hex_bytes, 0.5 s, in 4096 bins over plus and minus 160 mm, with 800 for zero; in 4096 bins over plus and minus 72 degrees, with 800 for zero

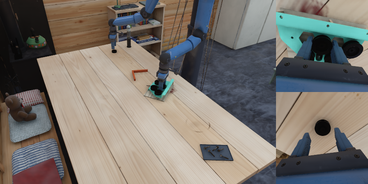R -226 832 1855, 0 100 0, -10 0 -99, 64. L 178 850 1213, -1 100 0, -43 0 -90, 50. Base. Camera 891, 0 60 80, 100 -1 0

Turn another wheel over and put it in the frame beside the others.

80080080080080080050F7FF800804800800800501800800800
